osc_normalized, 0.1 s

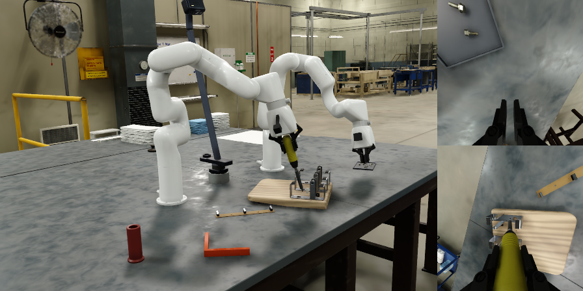R 454 -58 234, 25 12 -96, -87 -42 -28, 33. L 469 528 79, 26 -21 -94, 97 4 25, 11. Camera 1361 -1286 538, -71 68 -19, 69 72 -4

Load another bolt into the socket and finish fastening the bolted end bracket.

[0.004, -0.002, -0.015, 0.000, 0.000, 0.000, 1.00, -0.008, 0.055, -0.012, -0.026, 0.040, 0.214, 0.75]
